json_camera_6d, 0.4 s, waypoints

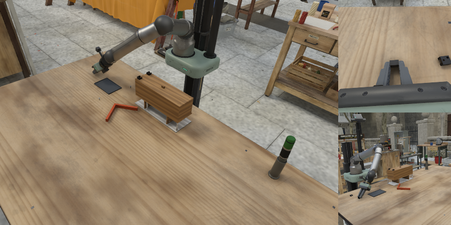R -466 -264 1575, -61 25 75, 59 -50 64, 18. Base. Camera 1620, 6 -76 -65
{"arm": {"position": [-0.466, -0.264, 1.575], "rotation": [-0.530, -0.832, -0.161, 0.586, -0.497, 0.641], "gripper": 0.018}, "base": [0.000, 0.000, 0.000]}

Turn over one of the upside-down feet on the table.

{"arm": {"position": [-0.467, -0.261, 1.577], "rotation": [-0.540, -0.824, -0.170, 0.579, -0.510, 0.636], "gripper": 0.000}, "base": [0.000, -0.001, 0.000]}
